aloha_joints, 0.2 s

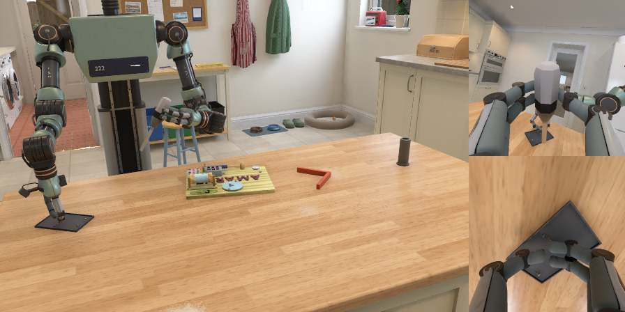R joints 38 4 53 6 -95 161, 593 -260 25, -6 6 -100, -96 -29 4, 3, tips 0 -10 128, 12 10 129, -12 10 129. L joints 0 12 98 121 -65 10, 499 96 299, 35 -87 35, -93 -31 18, 27, tips 0 22 144, 12 -22 146, -12 -22 146. Torso joints 731. Base. Camera 1845 -94 617, -89 29 -34, 32 95 -4
[-0.008, 0.203, 1.714, 2.112, -1.138, 0.175, 0.22, 0.000, 0.022, 0.144, 0.012, -0.022, 0.146, -0.012, -0.022, 0.146, 0.656, 0.069, 0.931, 0.112, -1.652, 2.809, 0.02, 0.000, -0.010, 0.128, 0.012, 0.010, 0.129, -0.012, 0.010, 0.129, 0.731, 0.000, 0.000, 0.000]

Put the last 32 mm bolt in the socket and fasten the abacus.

[-0.009, 0.203, 1.716, 2.113, -1.137, 0.175, 0.10, 0.000, -0.009, 0.129, 0.012, 0.002, 0.137, -0.012, 0.003, 0.136, 0.668, 0.077, 0.869, 0.117, -1.602, 2.797, 0.00, 0.000, -0.009, 0.127, 0.012, 0.008, 0.129, -0.012, 0.008, 0.129, 0.731, 0.000, 0.000, 0.000]
